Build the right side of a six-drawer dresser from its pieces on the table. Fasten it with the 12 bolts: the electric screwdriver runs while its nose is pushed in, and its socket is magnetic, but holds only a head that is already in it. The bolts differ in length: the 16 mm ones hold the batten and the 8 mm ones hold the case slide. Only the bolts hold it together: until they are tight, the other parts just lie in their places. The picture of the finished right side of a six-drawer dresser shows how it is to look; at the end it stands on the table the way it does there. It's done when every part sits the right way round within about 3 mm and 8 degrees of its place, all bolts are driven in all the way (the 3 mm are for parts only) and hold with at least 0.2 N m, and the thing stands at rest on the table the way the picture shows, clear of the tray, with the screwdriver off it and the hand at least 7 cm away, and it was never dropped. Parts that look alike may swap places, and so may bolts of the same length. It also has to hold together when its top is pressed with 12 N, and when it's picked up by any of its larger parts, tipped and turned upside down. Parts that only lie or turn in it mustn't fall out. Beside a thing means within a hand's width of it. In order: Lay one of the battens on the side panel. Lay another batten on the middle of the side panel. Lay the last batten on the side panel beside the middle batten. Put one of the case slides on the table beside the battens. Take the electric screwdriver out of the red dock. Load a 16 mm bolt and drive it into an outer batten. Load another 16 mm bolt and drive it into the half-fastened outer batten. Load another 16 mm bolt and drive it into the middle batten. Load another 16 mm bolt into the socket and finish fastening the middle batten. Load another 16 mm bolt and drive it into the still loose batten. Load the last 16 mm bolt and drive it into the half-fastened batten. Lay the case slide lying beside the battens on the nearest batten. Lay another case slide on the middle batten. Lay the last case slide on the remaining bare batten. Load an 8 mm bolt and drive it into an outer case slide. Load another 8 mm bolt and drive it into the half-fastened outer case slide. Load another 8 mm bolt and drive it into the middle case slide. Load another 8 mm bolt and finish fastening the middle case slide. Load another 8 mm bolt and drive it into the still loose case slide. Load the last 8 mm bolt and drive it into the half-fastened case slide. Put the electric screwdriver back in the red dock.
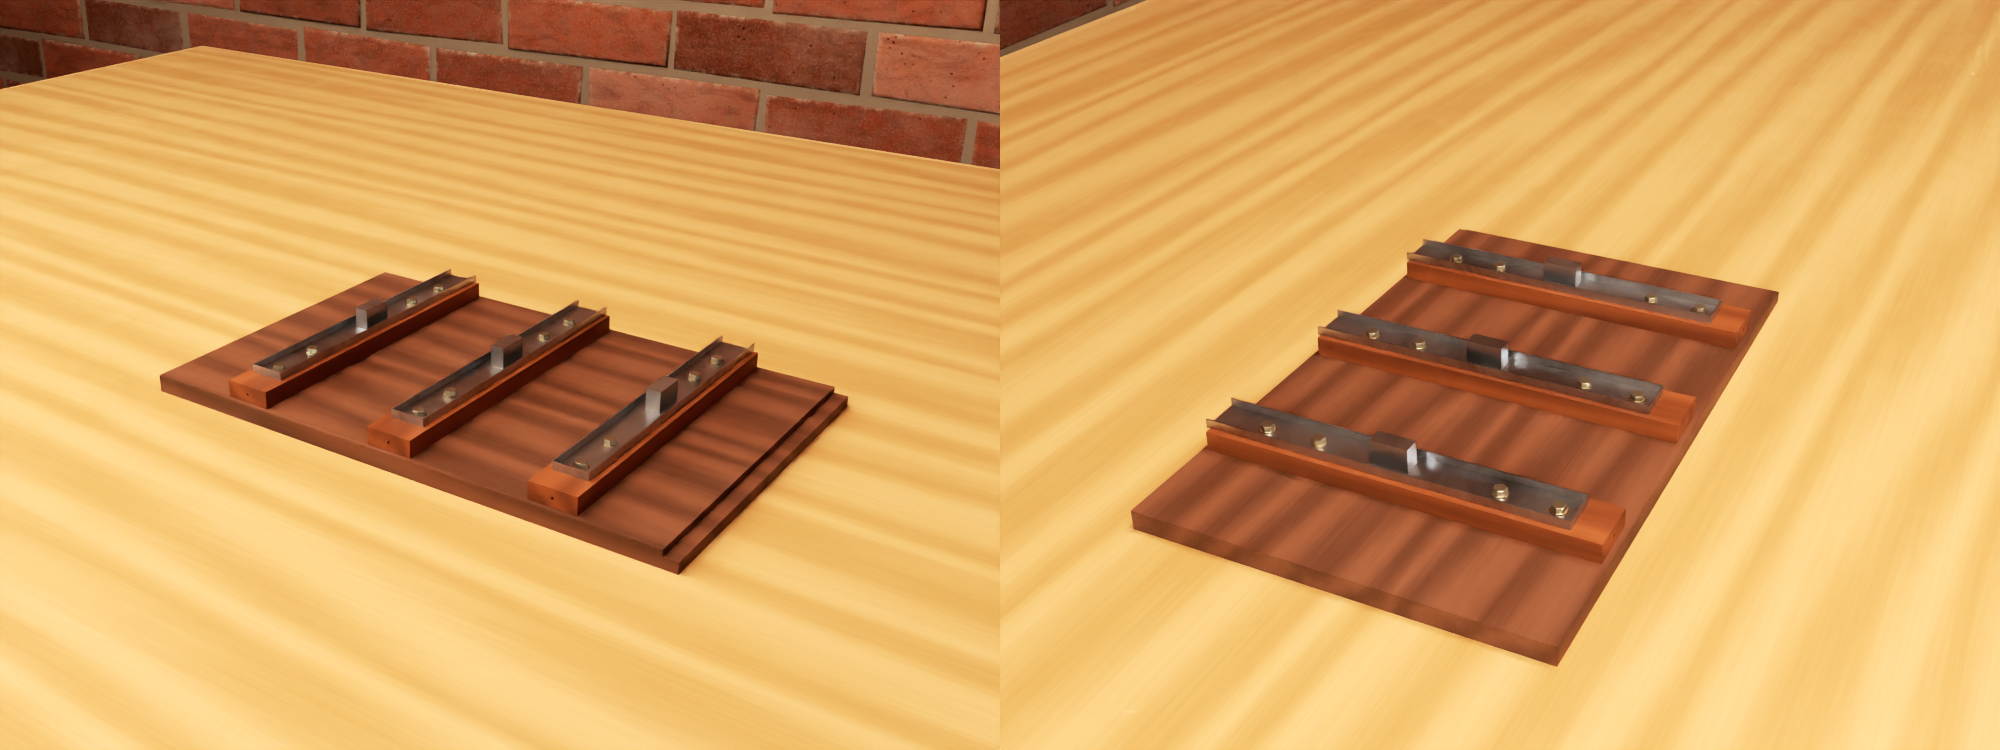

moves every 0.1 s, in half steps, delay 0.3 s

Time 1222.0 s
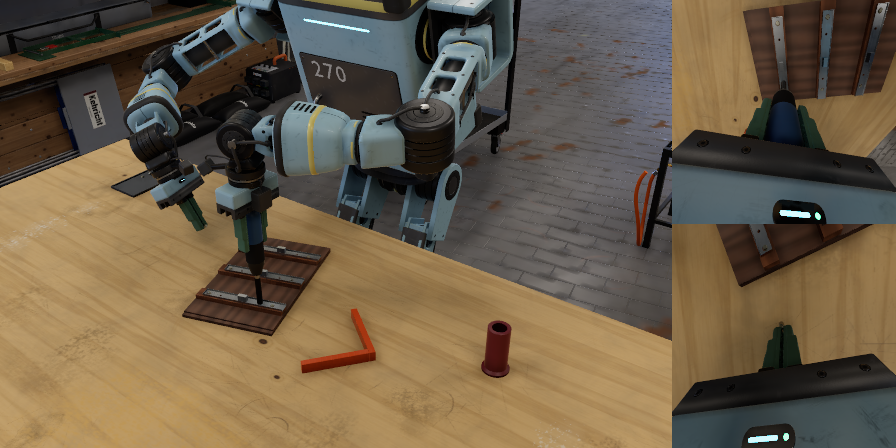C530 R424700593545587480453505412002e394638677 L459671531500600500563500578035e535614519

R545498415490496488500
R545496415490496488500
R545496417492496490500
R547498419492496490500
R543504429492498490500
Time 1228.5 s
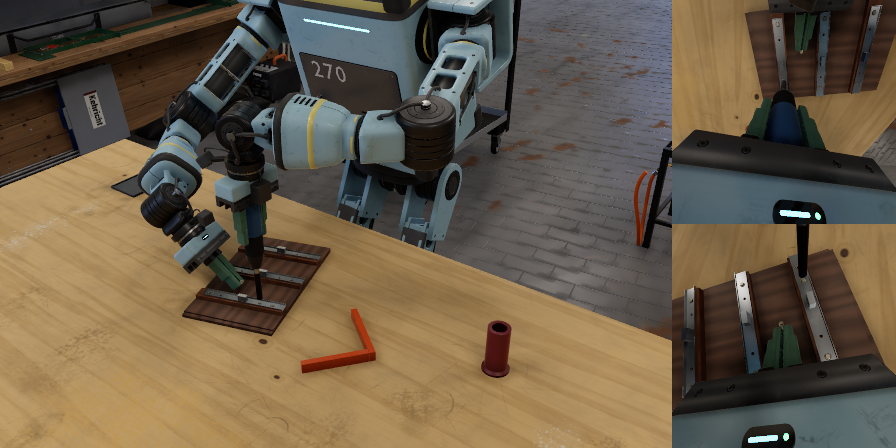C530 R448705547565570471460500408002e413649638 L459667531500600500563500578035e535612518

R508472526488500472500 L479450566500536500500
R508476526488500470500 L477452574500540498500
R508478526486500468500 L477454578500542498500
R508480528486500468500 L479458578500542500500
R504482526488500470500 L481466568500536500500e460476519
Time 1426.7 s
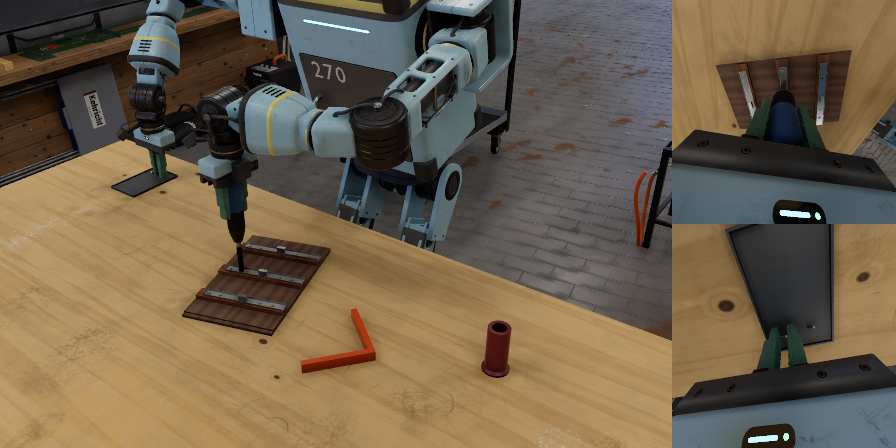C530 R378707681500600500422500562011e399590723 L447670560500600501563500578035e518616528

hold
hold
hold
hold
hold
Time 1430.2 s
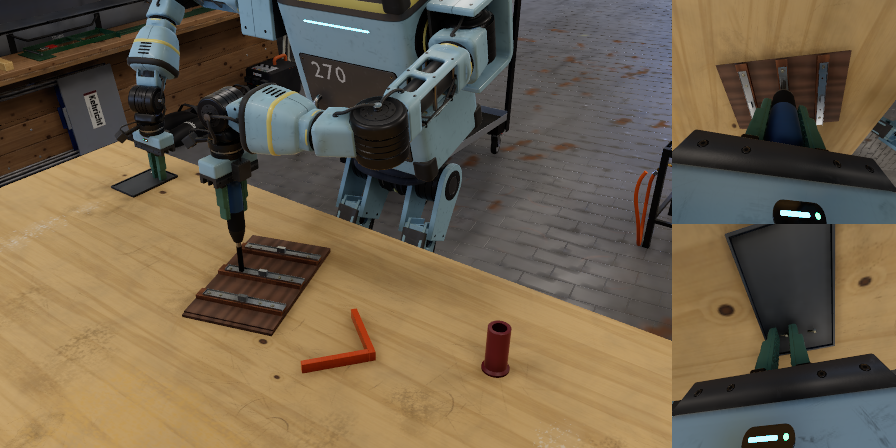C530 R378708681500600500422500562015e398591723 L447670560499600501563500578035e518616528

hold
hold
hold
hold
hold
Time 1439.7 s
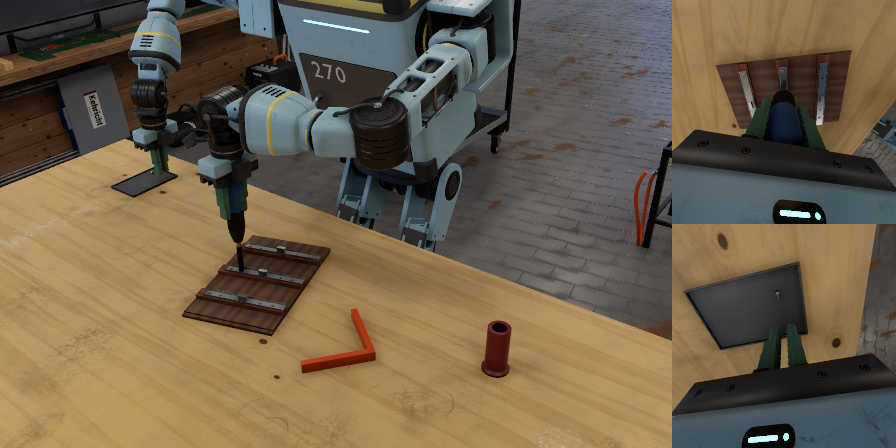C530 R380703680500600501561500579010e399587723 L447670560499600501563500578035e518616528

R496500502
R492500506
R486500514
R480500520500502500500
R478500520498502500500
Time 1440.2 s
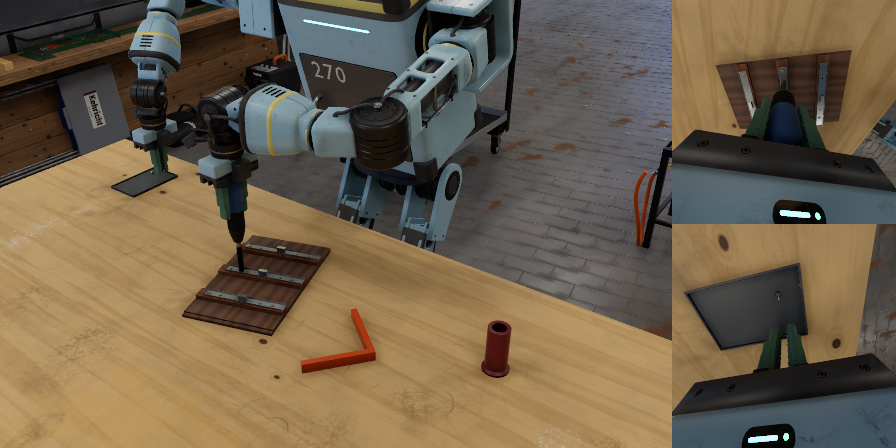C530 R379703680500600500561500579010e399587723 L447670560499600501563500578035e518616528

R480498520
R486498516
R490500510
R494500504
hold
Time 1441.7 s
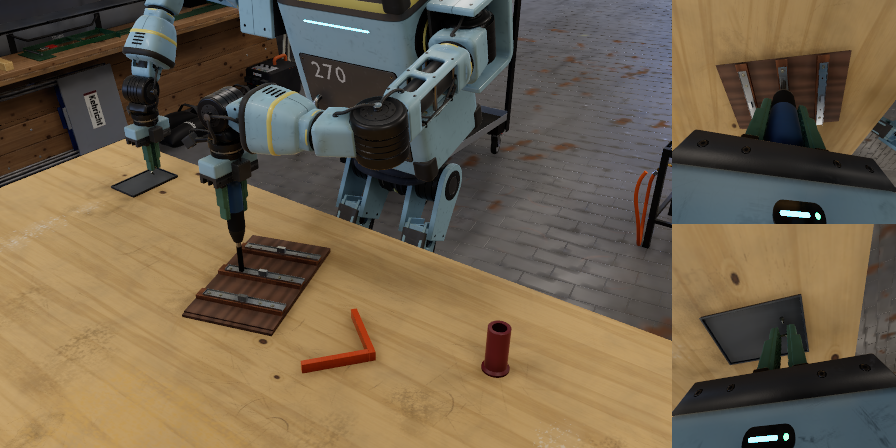C530 R374703686500600500562500579010e399585723 L447670560499600501563500578035e518616528

hold
hold
hold
hold
hold
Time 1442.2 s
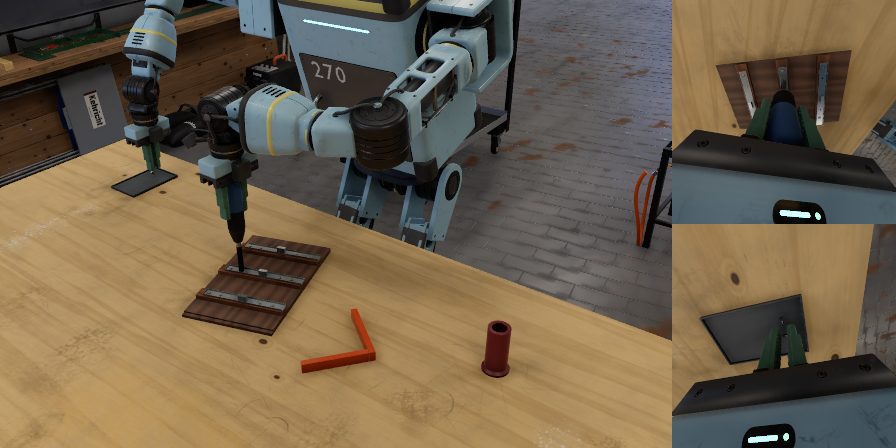C530 R374703686500600500562500579010e399585723 L447670560499600501563500578035e518616528

hold
hold
hold
hold
hold
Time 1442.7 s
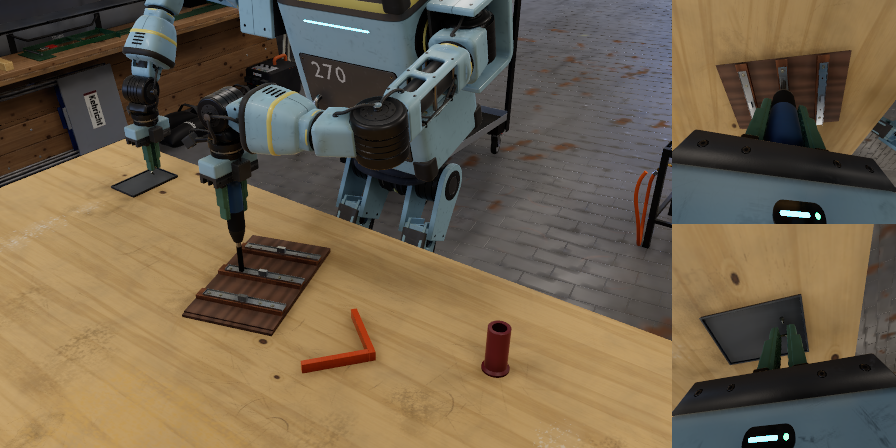C530 R374703686500600500562500579010e399585723 L447670560499600501563500578035e518616528

hold
hold
hold
hold
hold
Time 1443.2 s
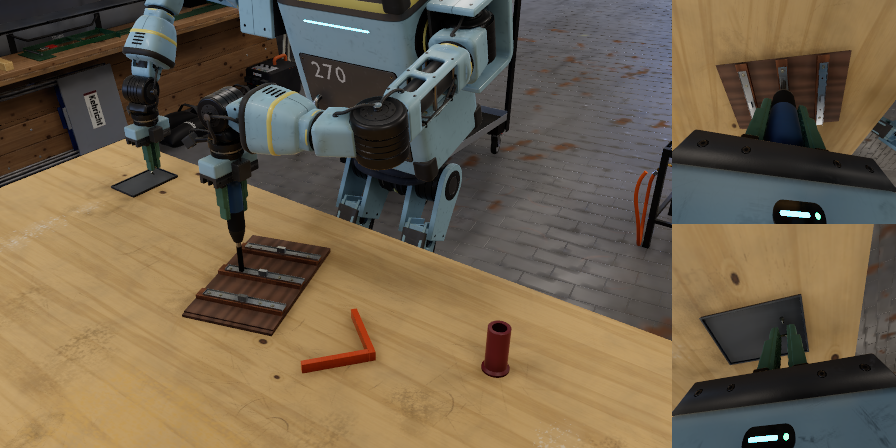C530 R374703686500600500562500579010e399585723 L447670560499600501563500578035e518616528

hold
hold
hold
hold
hold
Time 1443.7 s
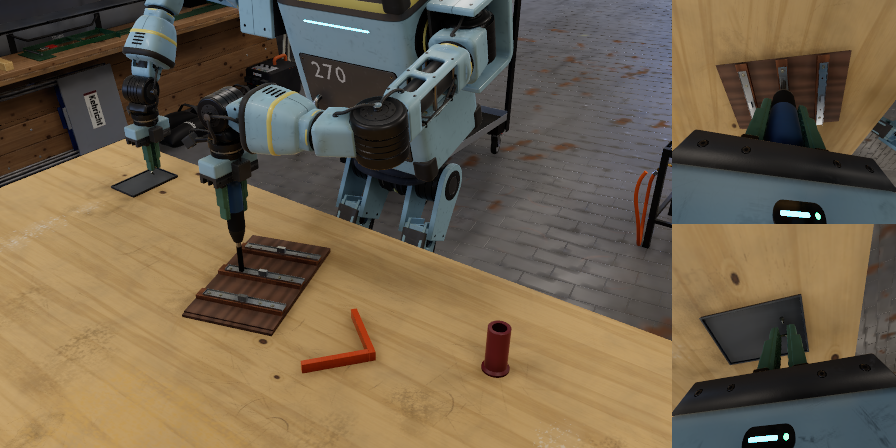C530 R374703686500600500562500579010e399585723 L447670560499600500563500578035e518616528

hold
hold
hold
hold
hold
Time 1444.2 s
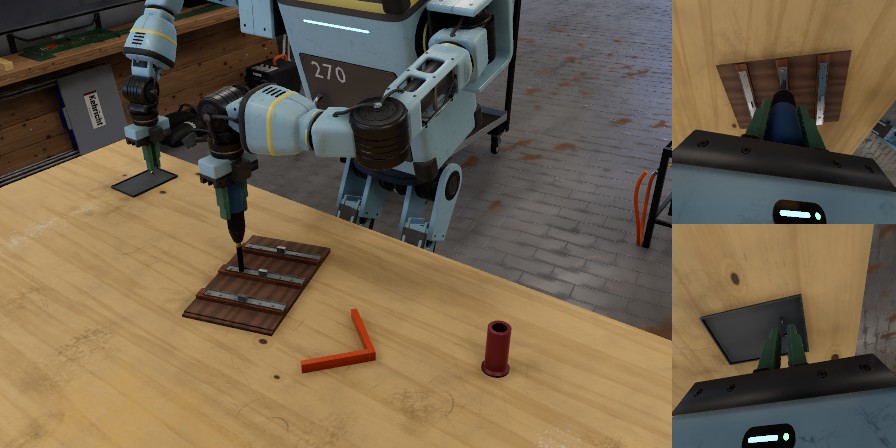C530 R374703686500600500562500579010e399585723 L447670560499600500563500578035e518616528

hold
hold
hold
hold
hold
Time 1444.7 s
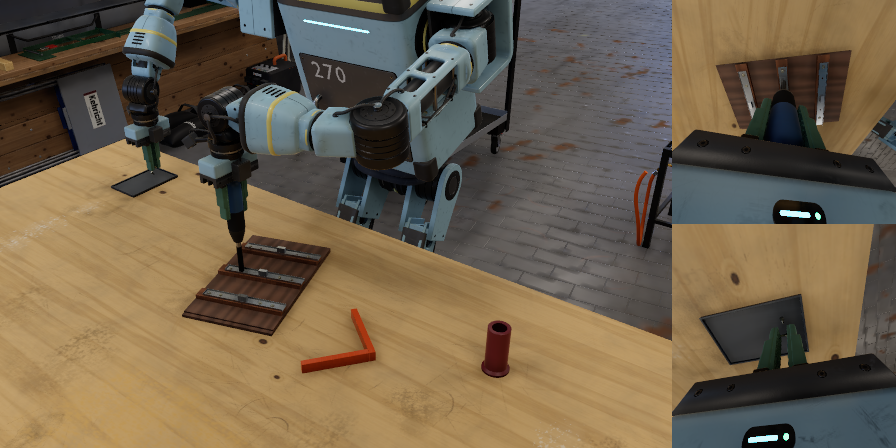C530 R374703686500600500562500579010e399585723 L447670560499600501563500578035e518616528

hold
hold
hold
hold
hold
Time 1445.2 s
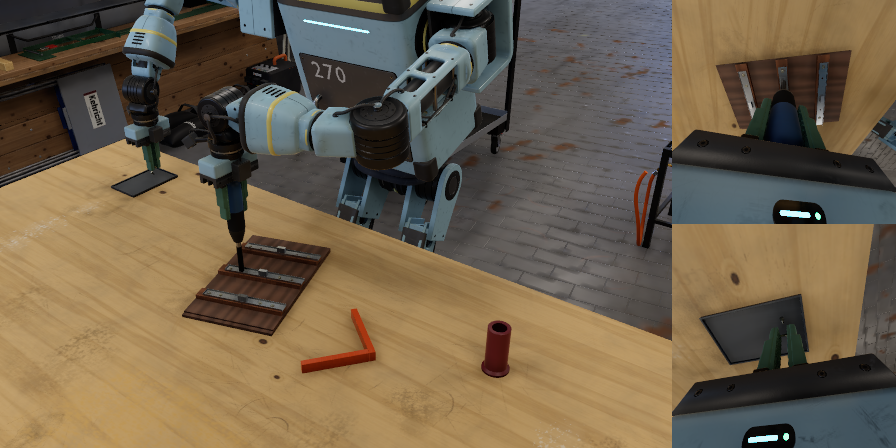C530 R374703686500600500562500579010e399585723 L447670560499600501563500578035e518616528

hold
hold
hold
hold
hold
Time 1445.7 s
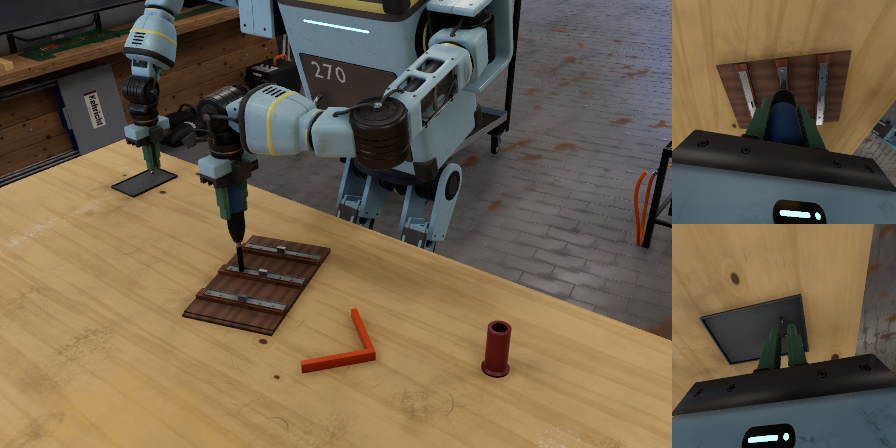C530 R374703686500600500562500579010e399585723 L447670560499600501563500578035e518616528

R500502502500502500500
R500506502500504500500
R500510500500504500500
R500510500500504500500
R500510500
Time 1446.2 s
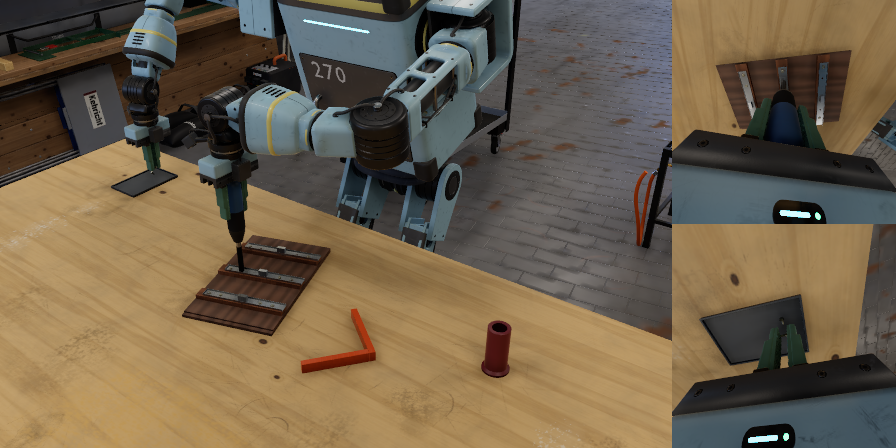C530 R374704686500600500563500578010e399586723 L447670560499600501563500578035e518616528

R500508500502502500500
R500508500502502500500
R500508500500502500500
R500508500
R498506500
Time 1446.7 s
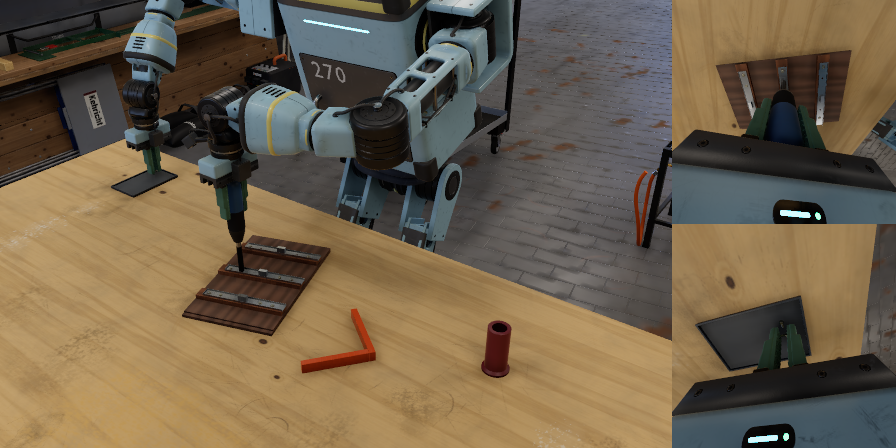C530 R373706686500600501565500576010e399589723 L447670560499600501563500578035e518616528

R498504500
R500504500
R502504500
R502504500
R500500500
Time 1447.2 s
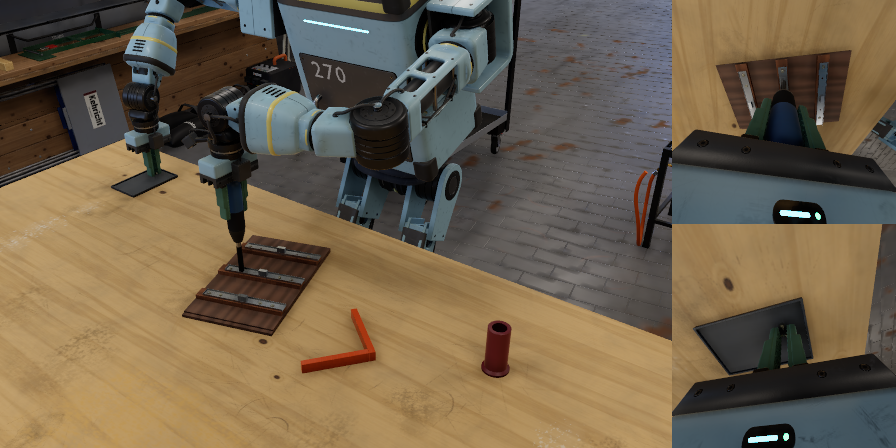C530 R373708686500600500565500576010e399590723 L447670560499600501563500578035e518616528

hold
R500500500
hold
hold
hold
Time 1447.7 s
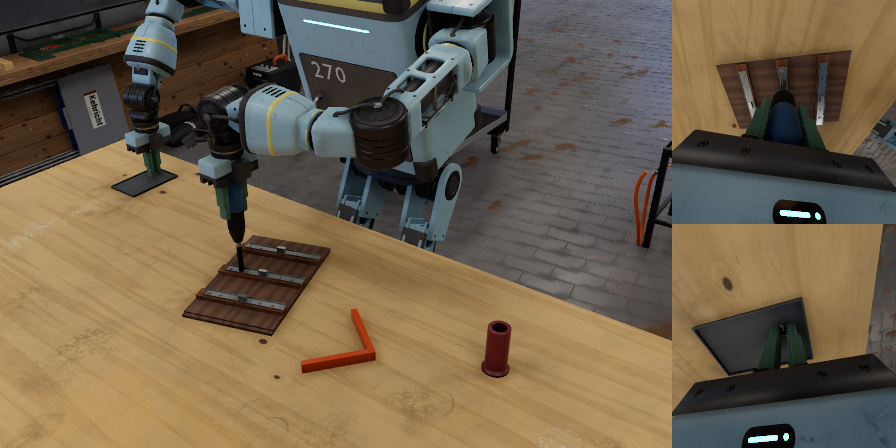C530 R373708686500600500565500576010e399590723 L447670560499600500563500578035e518616528

hold
hold
hold
hold
hold
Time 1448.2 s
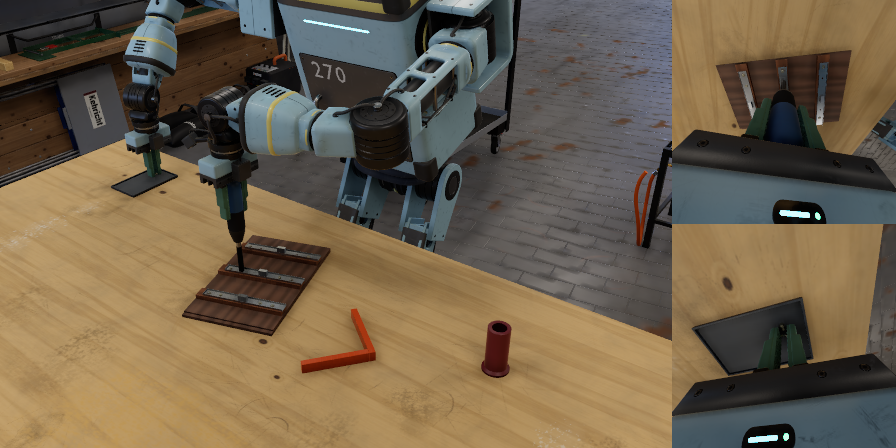C530 R373708686500600500565500576010e399590723 L447670560499600501563500578035e518616528

R502494500
R500486502
R500478500
R500474498
R500480498
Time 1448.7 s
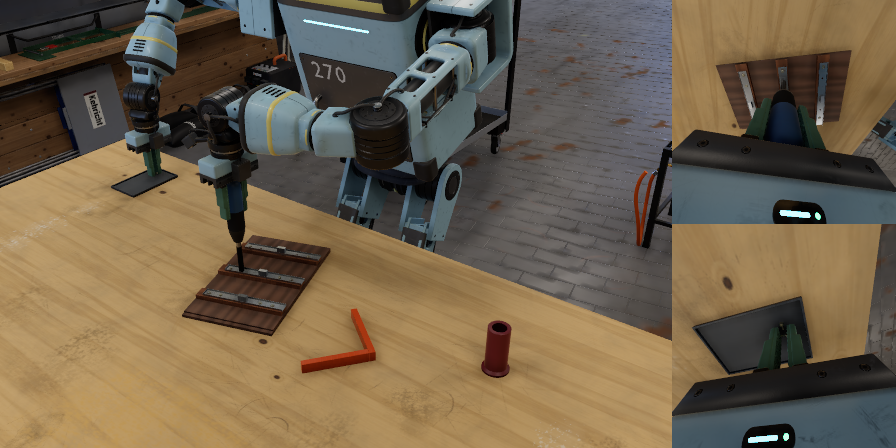C530 R373706686500600500565500576010e399589723 L447670560500600500563500578035e518616528

hold
hold
hold
hold
hold
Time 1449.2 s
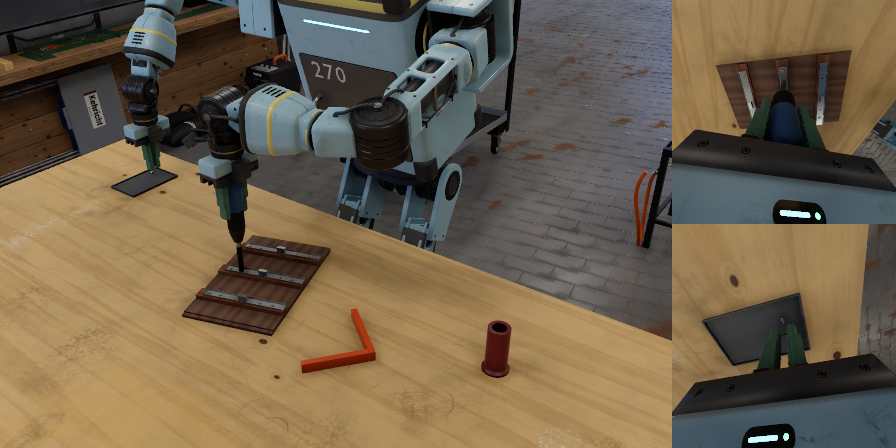C530 R373703686500600500565500576010e399585723 L447670560499600500563500578035e518616528

hold
hold
hold
hold
hold
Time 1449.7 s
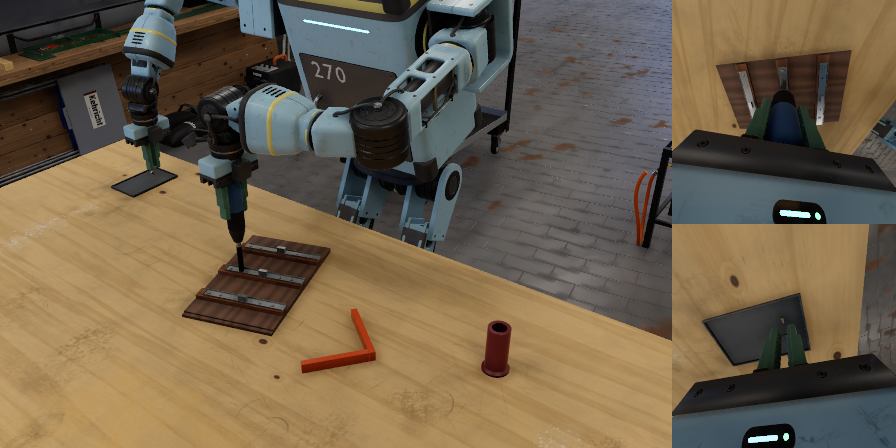C530 R373703686500600500565500576010e399585723 L447670560499600500563500578035e518616528

hold
hold
hold
hold
hold
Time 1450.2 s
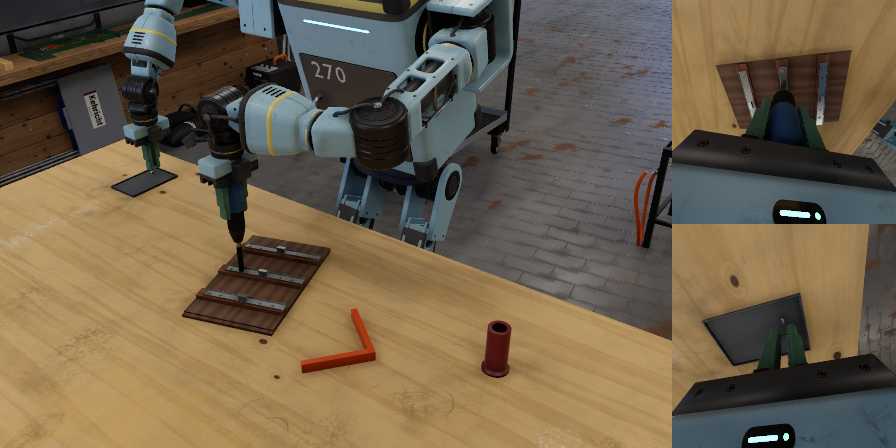C530 R373703686500600500565500576010e399585723 L447670560499600500563500578035e518616528

hold
hold
hold
hold
hold
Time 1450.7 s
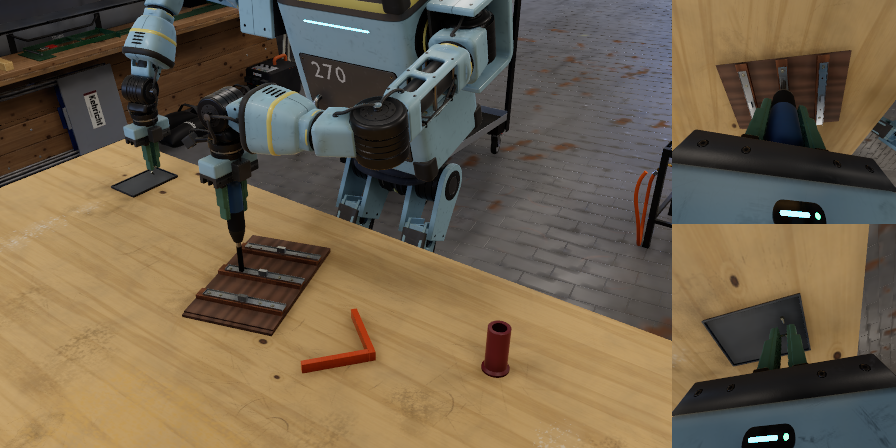C530 R373703686500600500565500576010e399585723 L447670560499600500563500578035e518616528

hold
hold
hold
R500504502
R500508502
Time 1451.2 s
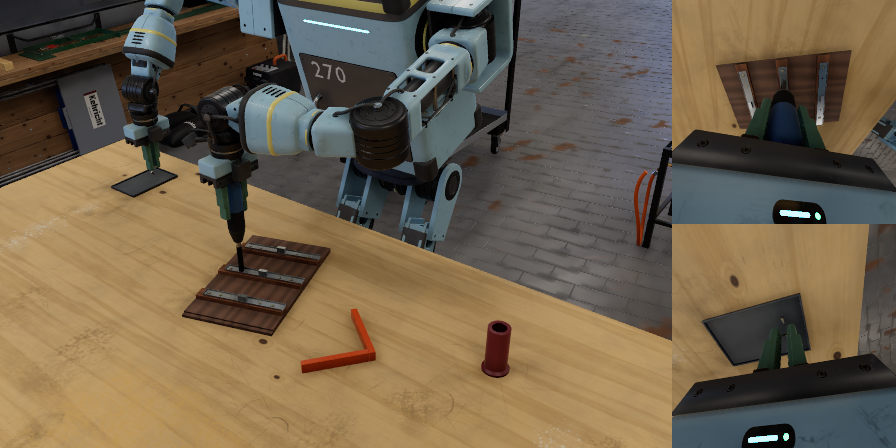C530 R373703686500600500565500576010e399585723 L447670560499600500563500578035e518616528

R500510502
R500508500
R500508500
R500510500
R500510500
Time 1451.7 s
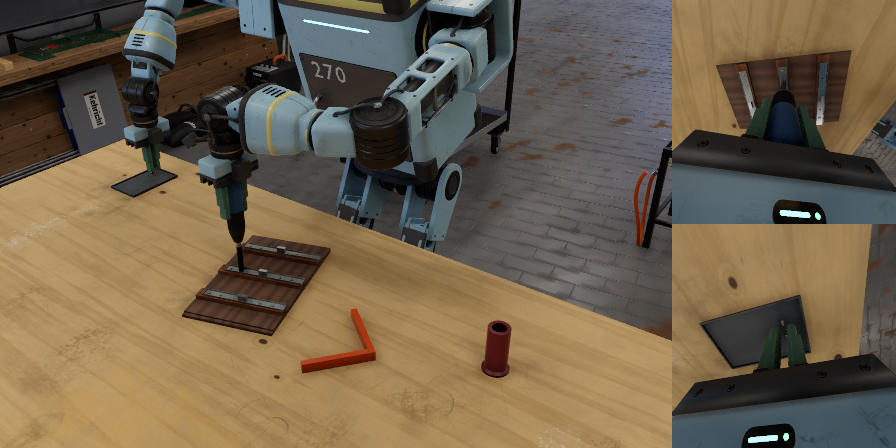C530 R373704686500600500565500576010e399587723 L447670560500600500563500578035e518616528

R500508500
R500506500
R502506500
hold
R500504500
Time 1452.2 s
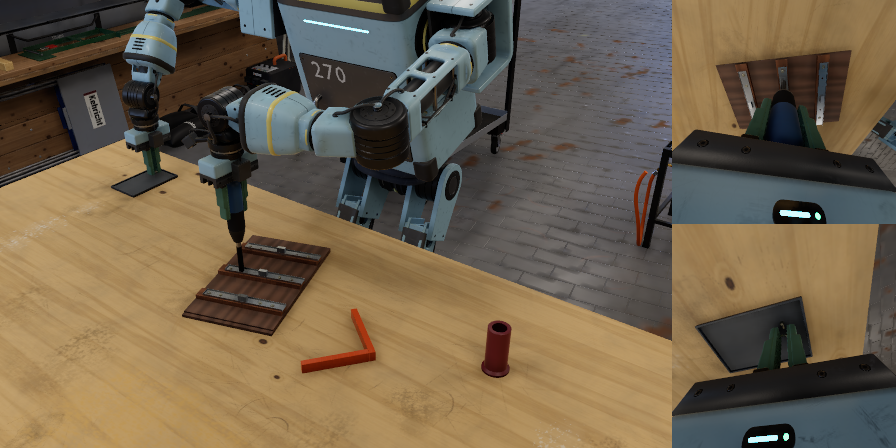C530 R373707686500600500565500576010e399589723 L447670560499600500563500578035e518616528

R500504500
R500504500
R500504500
R500500500
hold
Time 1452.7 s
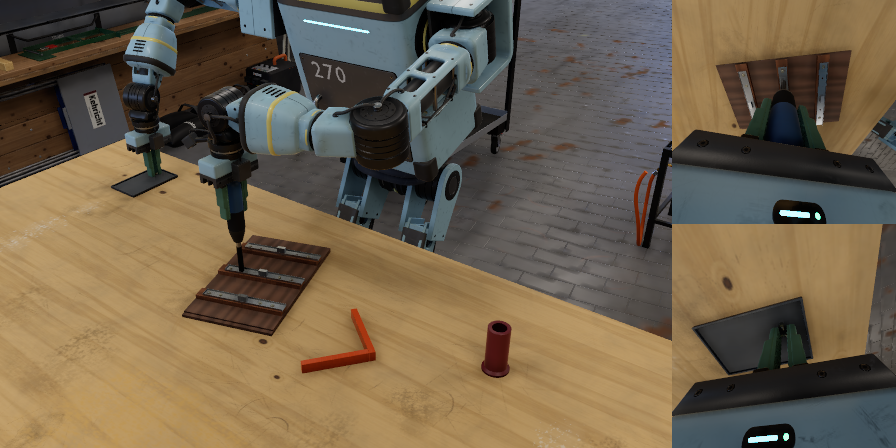C530 R373708686500600500565500576010e399590723 L447670560499600500563500578035e518616528

hold
hold
hold
hold
R500500500500500500508
